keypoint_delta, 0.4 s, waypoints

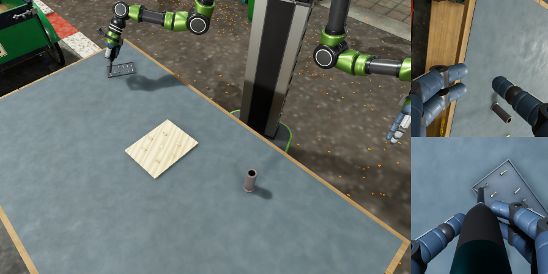R -466 861 1201, -33 94 10, 28 0 96, 22, tips 0 -21 145, 12 19 146, -12 18 146. L 610 734 584, -31 84 -45, -50 -55 -67, 26, tips 0 22 146, 12 -21 147, -12 -21 147. Base. Camera 992, 0 78 63, 100 0 0

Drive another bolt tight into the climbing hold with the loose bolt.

R585543530435457488397445459t500521490i500483493m500481493 L501500500497498497501503503t500500500i500501500m500500500 B500500500
